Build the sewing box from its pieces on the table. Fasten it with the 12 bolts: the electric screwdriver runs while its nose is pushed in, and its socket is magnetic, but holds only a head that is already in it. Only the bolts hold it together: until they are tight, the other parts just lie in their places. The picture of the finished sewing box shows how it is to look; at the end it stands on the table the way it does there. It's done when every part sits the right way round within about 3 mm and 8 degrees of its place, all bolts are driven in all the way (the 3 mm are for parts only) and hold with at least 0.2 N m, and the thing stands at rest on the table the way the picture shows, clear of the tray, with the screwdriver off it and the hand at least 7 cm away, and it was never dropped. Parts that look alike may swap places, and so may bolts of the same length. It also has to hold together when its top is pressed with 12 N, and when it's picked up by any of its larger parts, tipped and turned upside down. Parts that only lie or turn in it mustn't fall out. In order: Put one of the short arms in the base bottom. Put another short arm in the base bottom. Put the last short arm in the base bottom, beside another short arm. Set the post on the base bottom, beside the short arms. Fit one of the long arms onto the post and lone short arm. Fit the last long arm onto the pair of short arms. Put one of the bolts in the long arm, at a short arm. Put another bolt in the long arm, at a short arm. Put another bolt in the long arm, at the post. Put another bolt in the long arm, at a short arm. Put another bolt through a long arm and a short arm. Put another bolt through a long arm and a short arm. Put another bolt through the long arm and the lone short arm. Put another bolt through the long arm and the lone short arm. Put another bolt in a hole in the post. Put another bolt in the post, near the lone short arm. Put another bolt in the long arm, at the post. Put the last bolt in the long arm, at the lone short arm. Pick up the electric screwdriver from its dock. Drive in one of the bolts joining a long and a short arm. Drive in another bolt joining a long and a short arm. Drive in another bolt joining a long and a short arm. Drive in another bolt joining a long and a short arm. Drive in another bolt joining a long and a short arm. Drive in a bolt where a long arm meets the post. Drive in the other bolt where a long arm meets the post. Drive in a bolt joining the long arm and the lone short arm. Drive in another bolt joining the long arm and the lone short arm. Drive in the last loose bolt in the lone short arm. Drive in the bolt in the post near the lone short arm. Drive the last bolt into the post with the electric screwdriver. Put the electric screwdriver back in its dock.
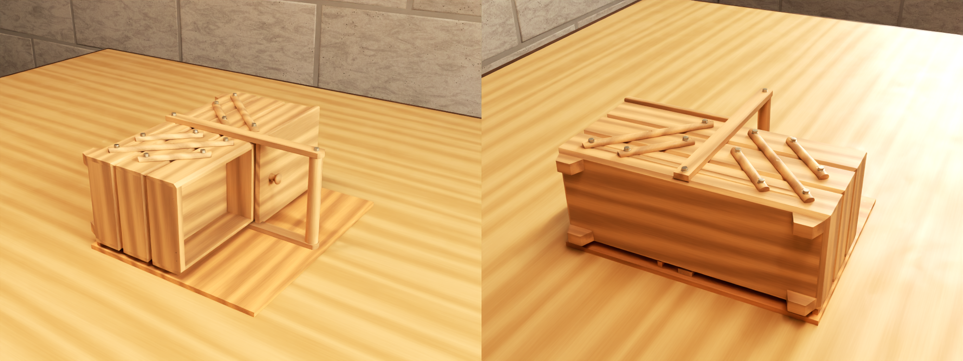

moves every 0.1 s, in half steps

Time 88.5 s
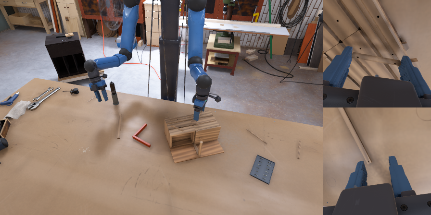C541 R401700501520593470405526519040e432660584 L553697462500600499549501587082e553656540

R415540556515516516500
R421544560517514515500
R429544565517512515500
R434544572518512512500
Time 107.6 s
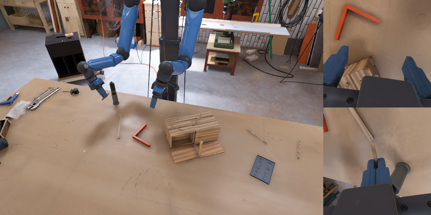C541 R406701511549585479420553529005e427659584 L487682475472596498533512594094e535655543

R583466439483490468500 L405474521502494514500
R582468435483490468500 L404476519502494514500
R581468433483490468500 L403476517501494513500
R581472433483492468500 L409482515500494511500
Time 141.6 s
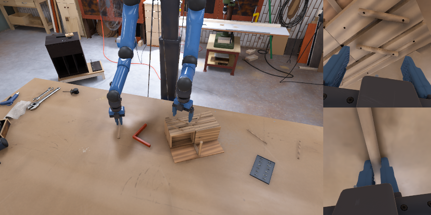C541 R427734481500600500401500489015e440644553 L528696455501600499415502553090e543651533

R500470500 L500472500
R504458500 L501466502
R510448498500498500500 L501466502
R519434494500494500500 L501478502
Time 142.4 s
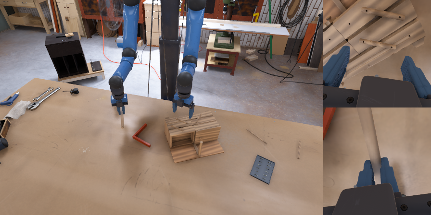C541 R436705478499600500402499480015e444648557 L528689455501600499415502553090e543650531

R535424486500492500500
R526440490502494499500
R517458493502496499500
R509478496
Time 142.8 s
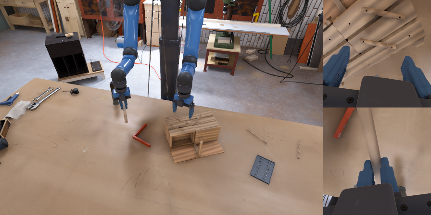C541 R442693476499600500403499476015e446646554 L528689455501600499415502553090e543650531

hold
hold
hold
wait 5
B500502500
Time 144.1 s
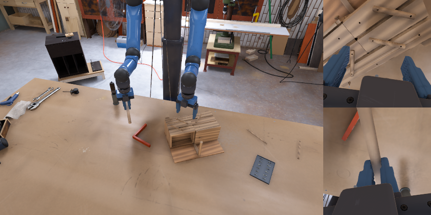C541 R448693474500600500403500476015e452645552 L535688454502600499415502553090e549650530

B500536500
B500542500
B500548500
B500553500
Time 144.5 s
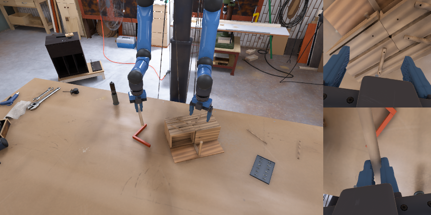C541 R468693468500600500403500476015e470645547 L554688448501600499415502553090e567650525

B500556500
B500558501
B500560501
B500562500
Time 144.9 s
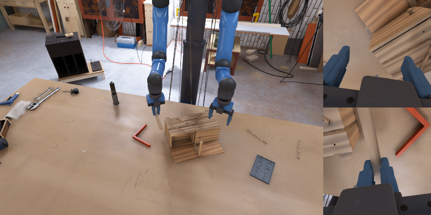C541 R493693461499600500403499476015e495645540 L580689441501600499415502552090e592650518

B500561500
B499560500
B499557500
B500554500
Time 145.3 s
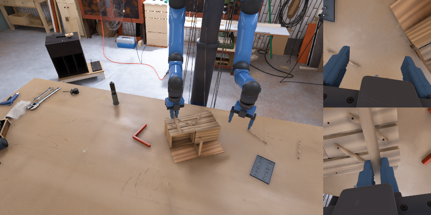C541 R519693454499600500403499476015e520645533 L605689434501600499415502552090e617650511

B500550500
B500545500
B500539500
B500533500
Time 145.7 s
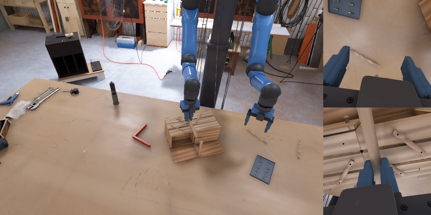C541 R537693449499600500403499476015e540645528 L624689429501600499415501552090e637650505

B500526500
B500518501
B500510501
hold
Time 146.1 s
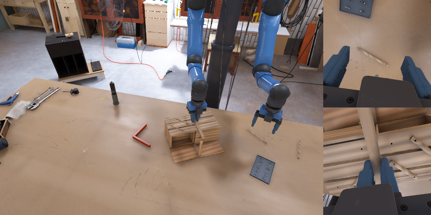C541 R544693447499600500403499476015e548645525 L631689427501600499415501552090e645650503

hold
hold
hold
hold
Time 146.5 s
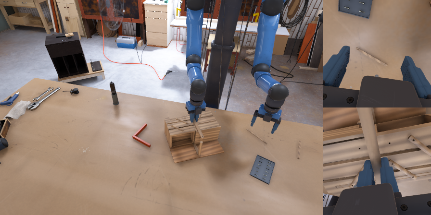C541 R543693447500600500403500476015e548645525 L630688427501600499415502552090e645650503

hold
hold
hold
hold
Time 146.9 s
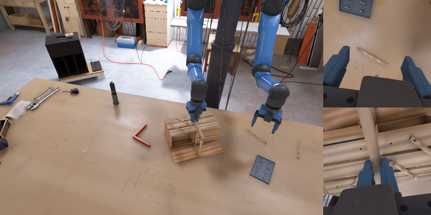C541 R544693447499600500403499476015e548645525 L631689427501600499415502552090e645650503

hold
hold
hold
hold
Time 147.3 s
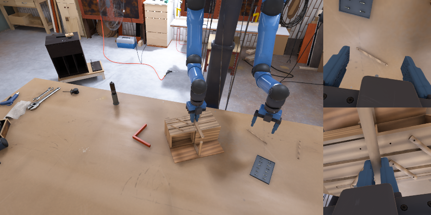C541 R544693447499600500403500476015e548645525 L630689427501600499415502552090e645650503

hold
hold
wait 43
L500500500500500500460
R500506500 L503504507500496500460
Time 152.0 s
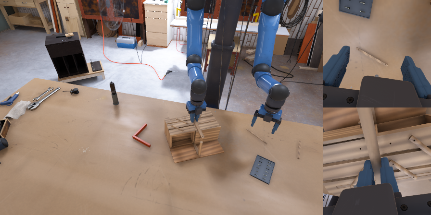C541 R544693447499600500403500476015e548645525 L630689427501600499415502552090e645650503

R500514500 L507512519501488502460
R500516500 L515522533503480503500
R498516501 L520528546504472505500
R498510501 L523534553504466505465
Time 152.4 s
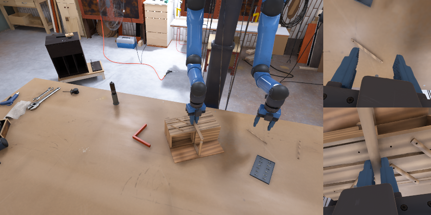C541 R543697447499600501403500476015e548645525 L634694435498600501407498536053e648654509

L524536555506464504500
L526536554507464506500
R500500500 L528536553505464507500
L525536552504464505500
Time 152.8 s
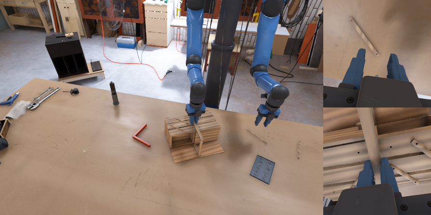C541 R543697447499600500403500476015e548645526 L640702447493600503401493509039e652660521

L524536555506464504500
L522536554507464506500
L520534550505466507500
L518528540503474503500
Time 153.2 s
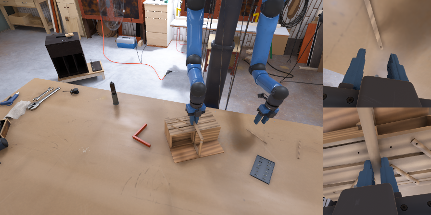C541 R543697447499600500403500476015e548645525 L644710459488599505402489482039e654663533

L514518529503482501500
L509508516503490501500
hold
L500500500
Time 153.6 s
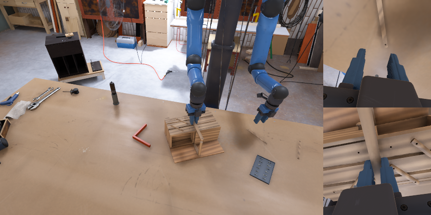C541 R543697447499600500403500476015e548645526 L646712462487599505404488475039e655664537

hold
hold
hold
hold
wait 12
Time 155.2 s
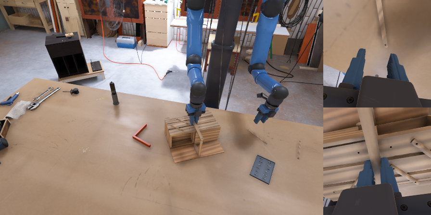C541 R543697447499600500403500476015e548645526 L646712461487599505404488476039e655664537

R501510502
R501526502
R502530499
R502522499
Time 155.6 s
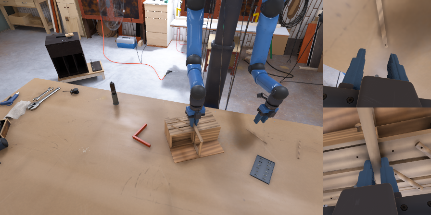C541 R544702447499600501403500476015e548646526 L646712461487599505404488476039e655664537

R500512500
hold
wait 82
R500500500500500500514
R500500500500500500504
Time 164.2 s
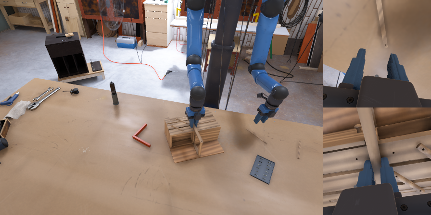C541 R544703447499600500403500476015e548646526 L646712461487599505404488476039e655664537

hold
hold
hold
hold
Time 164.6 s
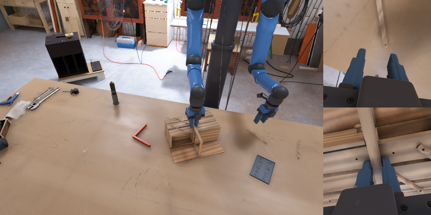C541 R544703447499600500403500476019e548646526 L646712461487599505404488476039e655664537

R501494502 L499502498499498498470
R501482502 L499510492499494496500
R500472500 L500522485500488494500
R500468500 L503534475500480489500
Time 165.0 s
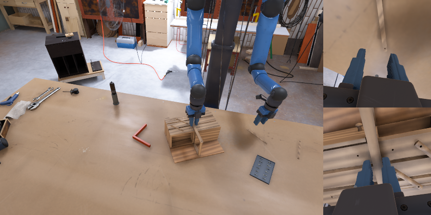C541 R544700447499600500403499476019e548646526 L646714460489599504405491471037e655664536

R500474500 L506544465500474485500
R500486500 L504548462500472483500
L502548462500472483500
R500500500 L503544464498472484500
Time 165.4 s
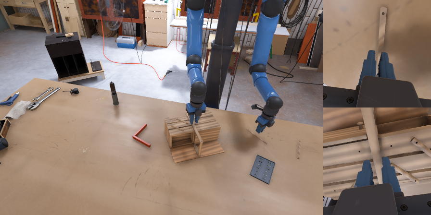C541 R544696447499600500403499476019e548646526 L647725452500600504412502452009e653662528

L501536471499478487500
L501530482500488494500
L501524493499496496500
L500514500
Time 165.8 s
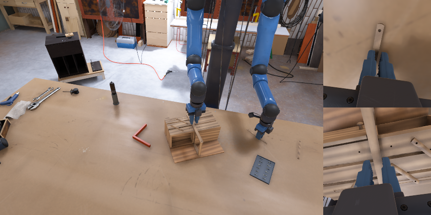C541 R544696447499600500403500476019e548646526 L647732447507600504418508443009e652660523

L499506503
L501506504
L504506505
L505510507
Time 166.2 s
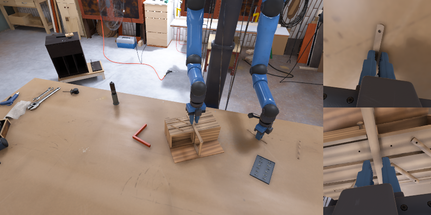C541 R544696447499600500403500476019e548646526 L647733448507600503418507443009e652660523

L505512507
L504510505501500502496
L503506501
hold
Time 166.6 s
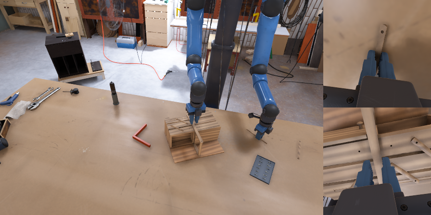C541 R544696447499600500403500476019e548646526 L648734448506600504418507443009e652661524

hold
hold
hold
L503506501501500497497
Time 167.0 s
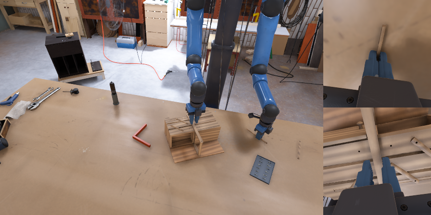C541 R544696447500600500403500476019e548646526 L648734448506600503418507443005e652661523

hold
hold
L503506503500500500507
hold
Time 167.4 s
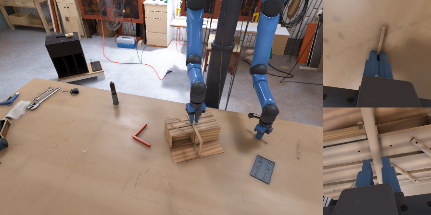C541 R544696447500600500403500476019e548646526 L648734448506600503418507443004e652661523

hold
hold
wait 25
R502500499500500500503 L503504503
R513494499500504496500 L503492501
